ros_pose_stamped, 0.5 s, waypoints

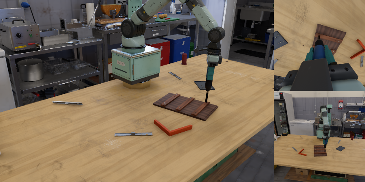R 505 75 178, -3 -3 -100, 63 -78 0, 35. Camera 1220 -1065 647, -69 60 -40, 66 75 0
pose: {position: {x: 0.5049, y: 0.0747, z: 0.1779}, orientation: {x: 0.942, y: 0.334, z: -0.021, w: 0.009}}
gripper: {position: 0.0353}

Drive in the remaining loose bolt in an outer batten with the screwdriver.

pose: {position: {x: 0.5042, y: 0.0739, z: 0.1738}, orientation: {x: 0.942, y: 0.334, z: -0.020, w: 0.009}}
gripper: {position: 0.0261}
